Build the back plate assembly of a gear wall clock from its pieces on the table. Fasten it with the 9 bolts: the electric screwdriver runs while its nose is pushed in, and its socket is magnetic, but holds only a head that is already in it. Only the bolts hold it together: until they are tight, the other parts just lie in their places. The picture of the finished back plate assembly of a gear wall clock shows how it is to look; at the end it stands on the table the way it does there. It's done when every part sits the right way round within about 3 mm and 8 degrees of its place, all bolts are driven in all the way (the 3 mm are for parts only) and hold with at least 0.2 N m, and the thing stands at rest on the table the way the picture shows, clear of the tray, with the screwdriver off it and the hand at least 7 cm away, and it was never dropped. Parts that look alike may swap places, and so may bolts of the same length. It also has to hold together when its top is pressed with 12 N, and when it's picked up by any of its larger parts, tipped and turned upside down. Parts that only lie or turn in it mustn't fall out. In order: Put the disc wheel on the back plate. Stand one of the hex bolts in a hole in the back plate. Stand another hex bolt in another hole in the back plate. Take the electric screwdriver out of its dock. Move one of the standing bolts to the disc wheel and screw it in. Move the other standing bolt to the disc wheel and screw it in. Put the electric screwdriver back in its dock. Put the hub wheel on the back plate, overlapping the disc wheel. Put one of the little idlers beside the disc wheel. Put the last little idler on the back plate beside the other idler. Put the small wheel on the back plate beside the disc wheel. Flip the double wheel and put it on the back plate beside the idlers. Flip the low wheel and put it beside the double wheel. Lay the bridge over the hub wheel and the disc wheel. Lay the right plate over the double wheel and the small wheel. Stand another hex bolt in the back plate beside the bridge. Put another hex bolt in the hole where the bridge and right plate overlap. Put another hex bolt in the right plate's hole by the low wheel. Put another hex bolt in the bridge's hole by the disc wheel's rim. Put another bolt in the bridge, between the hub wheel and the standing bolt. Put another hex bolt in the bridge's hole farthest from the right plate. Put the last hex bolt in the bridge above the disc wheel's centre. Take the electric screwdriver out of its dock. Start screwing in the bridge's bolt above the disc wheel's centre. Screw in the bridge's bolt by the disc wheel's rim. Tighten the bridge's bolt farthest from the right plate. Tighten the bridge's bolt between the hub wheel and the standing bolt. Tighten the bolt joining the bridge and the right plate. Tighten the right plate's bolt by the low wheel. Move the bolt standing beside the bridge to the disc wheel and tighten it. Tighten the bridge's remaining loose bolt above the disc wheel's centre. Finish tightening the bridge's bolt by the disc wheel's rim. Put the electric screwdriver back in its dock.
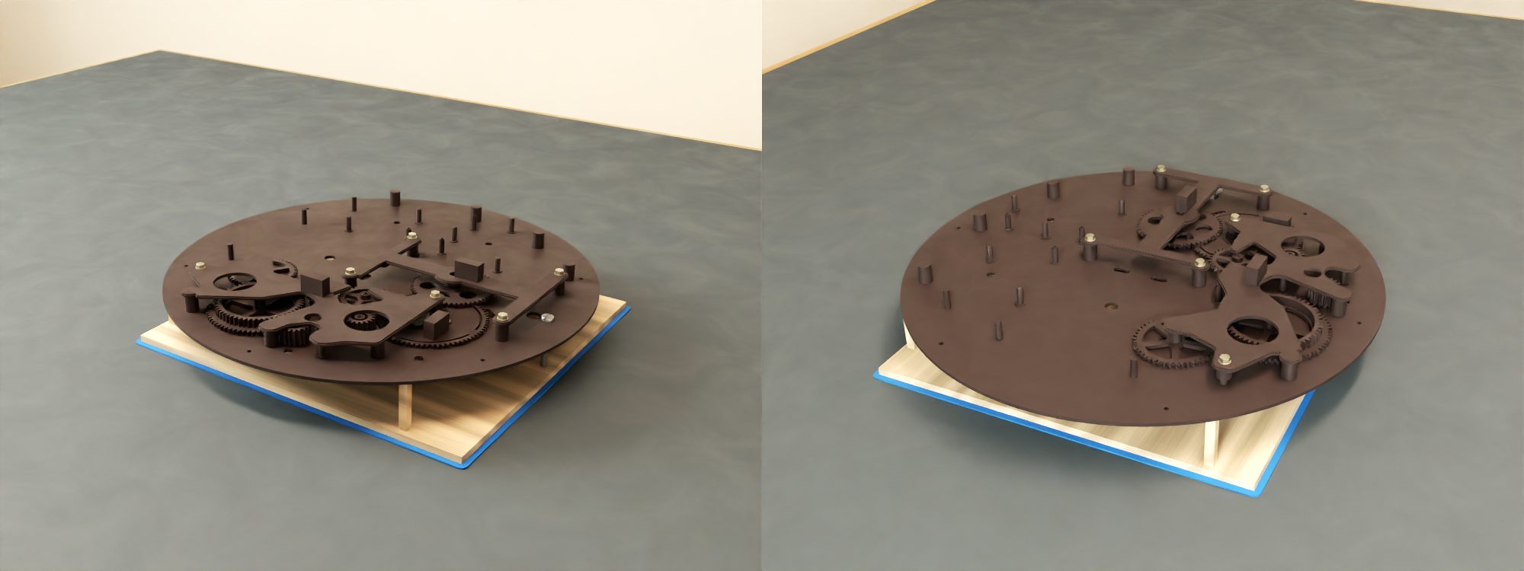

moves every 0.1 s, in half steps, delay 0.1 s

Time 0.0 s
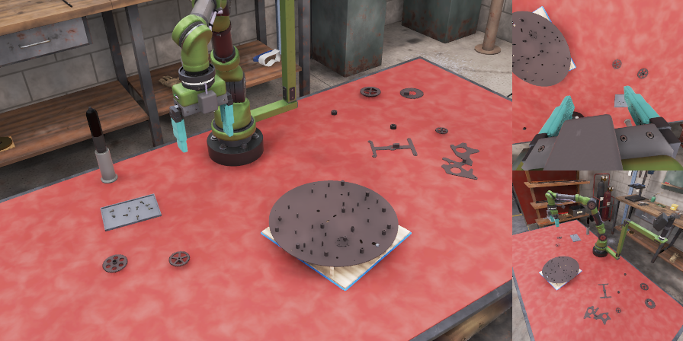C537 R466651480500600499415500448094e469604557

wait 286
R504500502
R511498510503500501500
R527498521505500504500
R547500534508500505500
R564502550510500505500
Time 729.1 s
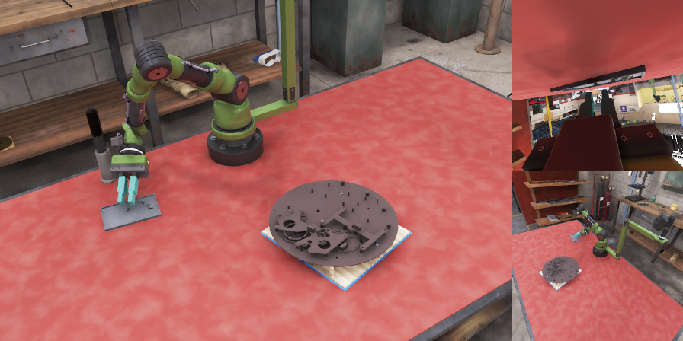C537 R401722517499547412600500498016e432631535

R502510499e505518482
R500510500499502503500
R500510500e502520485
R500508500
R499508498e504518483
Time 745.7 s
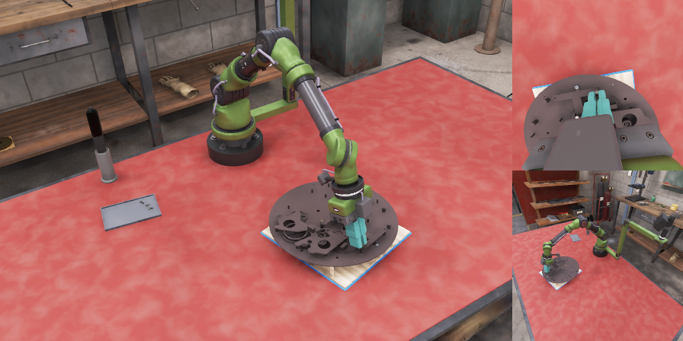C537 R546715467518597483428501430006e503625538

hold
hold
R497500499
hold
hold
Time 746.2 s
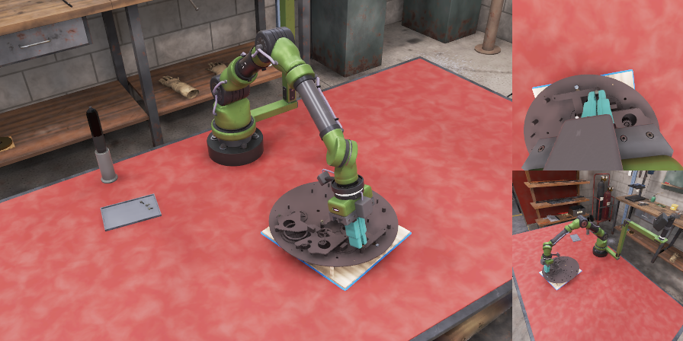C537 R546715467518597483428501430006e503625538

hold
hold
hold
R503502501
R503504501500500500515
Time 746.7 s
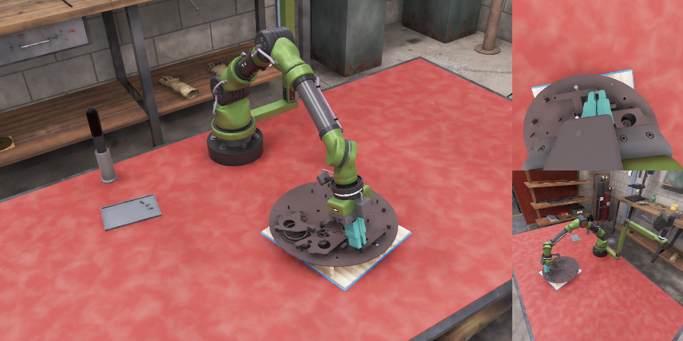C537 R546715467518597483428501430006e503625538

R501504502500500500511
R500502500
hold
hold
hold
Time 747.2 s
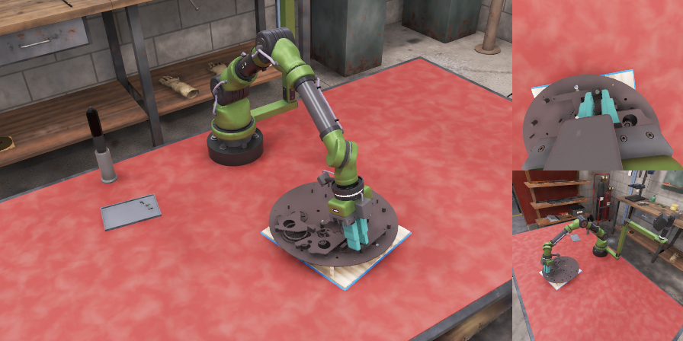C537 R546716467518597483428501430017e503625538

hold
hold
hold
hold
hold
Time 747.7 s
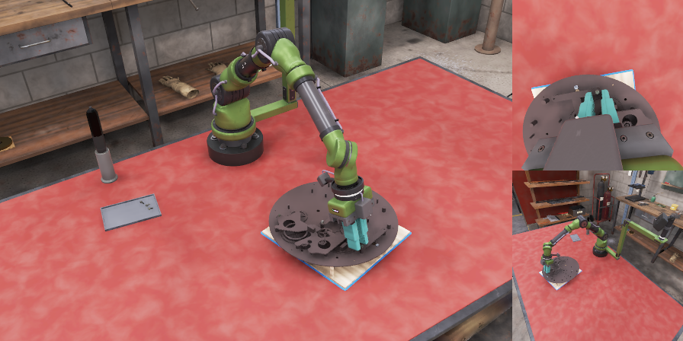C537 R546716467518597483428501430017e503625538

hold
hold
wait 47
R498492501
R496484500500500500503
R486472504
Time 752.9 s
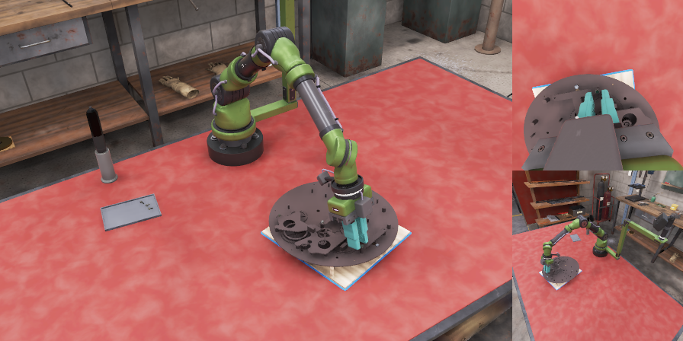C537 R545714467518597483428501430017e503624539

R470464509500498500500
R446468520500496500500
R425482528500494500500
R414494535500492500500
R408500541501492502500
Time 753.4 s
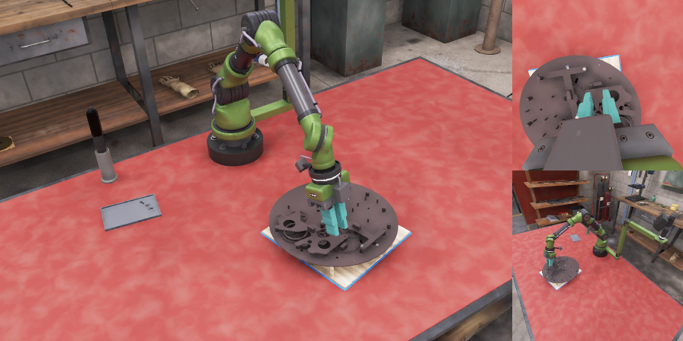C537 R527708474519597483432500427020e492614545

R404502543501492502500
R402500543502492499500
R401498541502492499500
R402496540501492502500
R404498543501492502500
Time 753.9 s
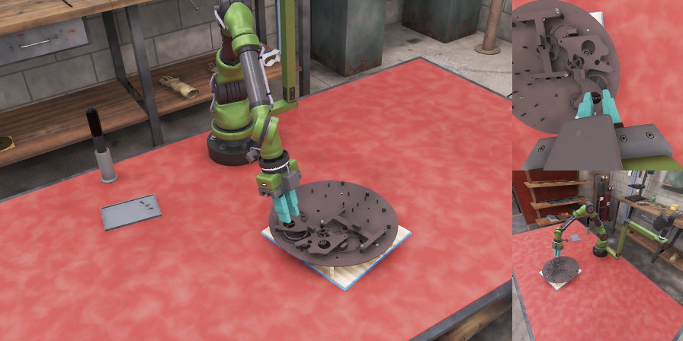C537 R503708485520597485437501422020e478605554

R401500545501494502500
R401502545501496502500
R401504541
R398506540505500504500
R396504541509500511500
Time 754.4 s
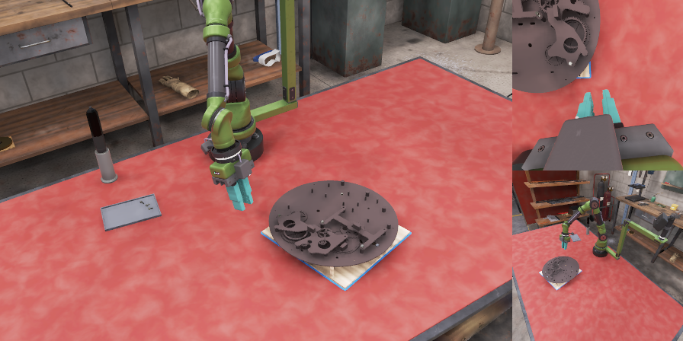C537 R475708497519597487440501420020e469601563

R396502544513500518500
R394502545519500526500
R394502545522500531500
R393500544523500533500
R393504544524500535500
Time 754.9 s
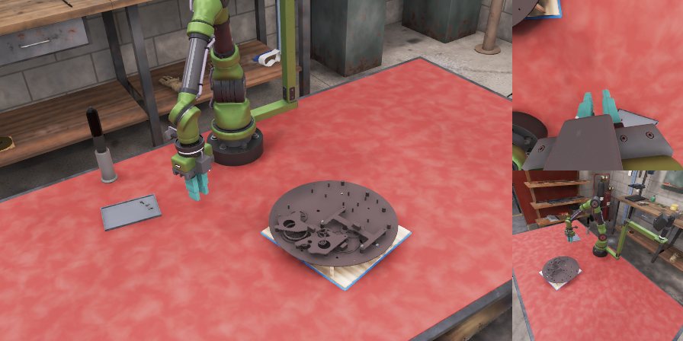C537 R447709510496600503440500420020e467601564

R396510544525500536500
R399524542524500535500
R403542542523500533500
R413550538521500529500
R428548531516500525500e506536430
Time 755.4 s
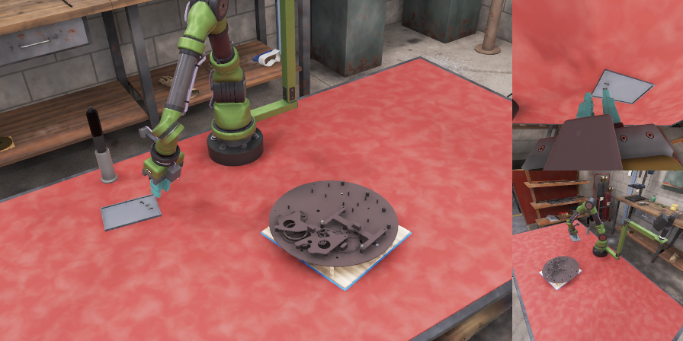C537 R418718523466590526440500420020e466606552

R448538518511500517500
R470526509506500510500
R487514501
R496506498499498503500
hold
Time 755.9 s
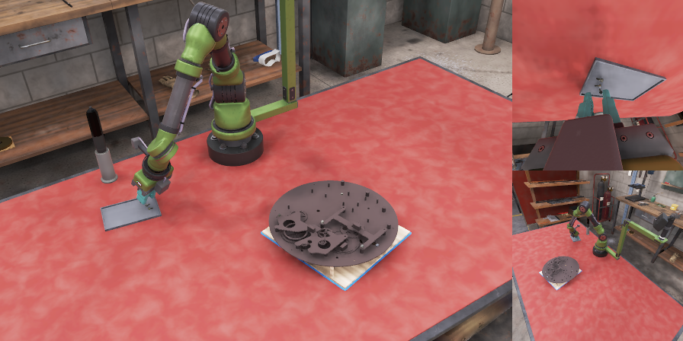C537 R412723525460587529440500420020e466611543

hold
hold
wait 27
R500504500
R498508501502500499500
R497510502
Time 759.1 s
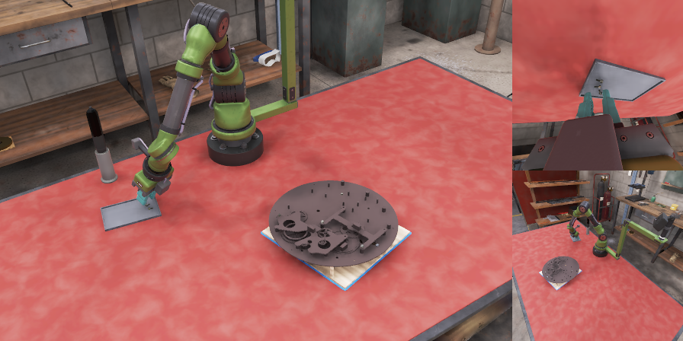C537 R412724525460587530440500420020e466612542

R496510500
R497510499501500502500
R499508498
R500506500
R500504500
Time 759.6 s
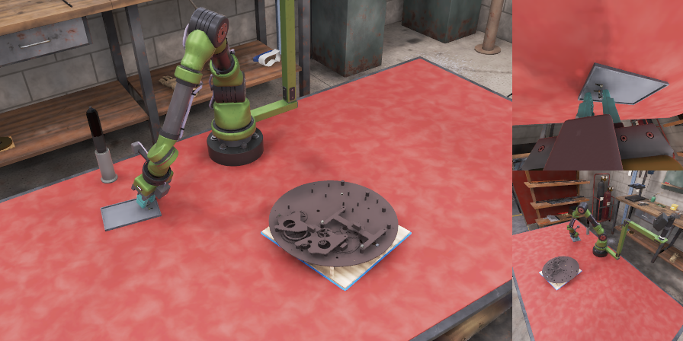C537 R412727525460586530440500420020e466614540

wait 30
R500500500500500500495
hold
hold
R500500500500500500495
hold
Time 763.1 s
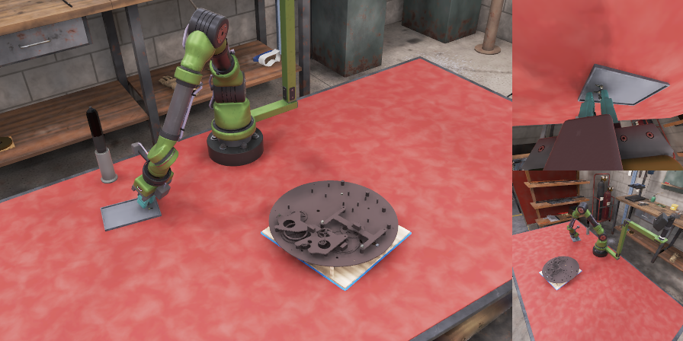C537 R412727525460586530440500420011e466614540

R500500500500500500497
hold
R500500500500500500497
R500500500500500500497
R500500500500500500497
R500500500500500500497
R500500500500500500497
R500500500500500500497
R500500500500500500497
R500500500500500500497
R500500500500500500497
R500500500500500500497
R500500500500500500497
R500500500500500500497
R500500500500500500497
hold
R500500500500500500497
hold
R500500500500500500497
hold
hold
hold
R500500500500500500497
R500500500500500500497
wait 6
R500500500500500500497
R500498500
R500490500
R500486500500506500497
R500490500500518500497
R498494501500532500497
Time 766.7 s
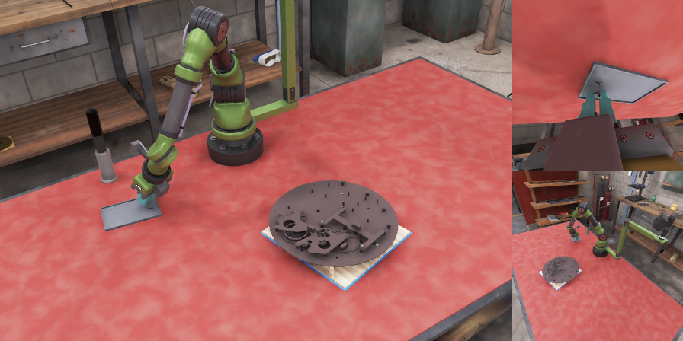C537 R412725525461586532437500422011e466613541

R496498500500546500497
R496500500500560500497
R496500500500570500500
R497500499498574501497
R499502498498574501500
